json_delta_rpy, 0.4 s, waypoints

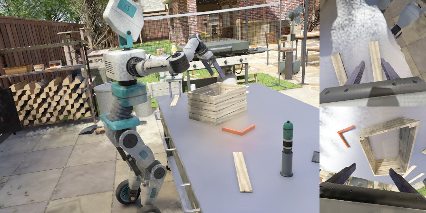R 490 -373 1053, 49 -9 -87, 18 98 0, 128. L 482 173 815, -15 -19 -97, -80 60 1, 62. Base. Camera -510 -1677 1380, 40 87 -29, 89 -44 -11

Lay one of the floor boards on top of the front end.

{"right": {"position": {"x": 0.1, "y": 0.3, "z": 0.2}}, "left": {"position": {"x": -6.2, "y": 15.0, "z": -32.1}, "rotation": {"roll": 0.0, "pitch": -0.2, "yaw": -0.4}}, "base": {"forward": 0.0, "left": -0.1, "turn_left": 0.0}}
